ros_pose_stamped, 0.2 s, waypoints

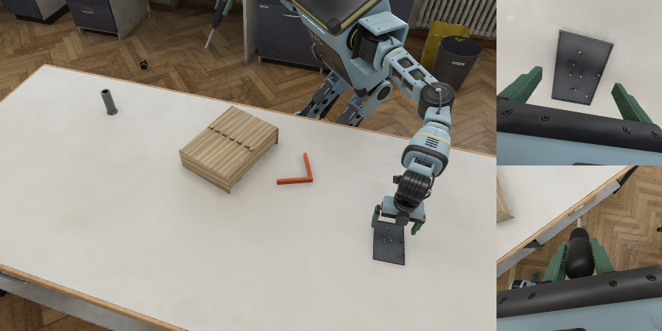R 457 -249 344, 50 0 -87, 34 -92 20, 36. L 330 779 67, 0 0 -100, -78 63 0, 110. Base. Camera 1002 1174 1107, -27 -60 -75, -90 43 -2
right_pose: {position: {x: 0.4569, y: -0.2493, z: 0.3441}, orientation: {x: 0.946, y: 0.194, z: 0.253, w: 0.053}}
right_gripper: {position: 0.0358}
left_pose: {position: {x: 0.3301, y: 0.7787, z: 0.0669}, orientation: {x: -0.429, y: 0.903, z: 0.002, w: 0.000}}
left_gripper: {position: 0.1100}
base: {forward: 0.0000, left: 0.0000, turn_left: 0.000}

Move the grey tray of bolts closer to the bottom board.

right_pose: {position: {x: 0.4567, y: -0.2492, z: 0.3451}, orientation: {x: 0.946, y: 0.194, z: 0.254, w: 0.054}}
right_gripper: {position: 0.0000}
left_pose: {position: {x: 0.3344, y: 0.7857, z: 0.0478}, orientation: {x: -0.425, y: 0.905, z: 0.001, w: 0.000}}
left_gripper: {position: 0.1097}
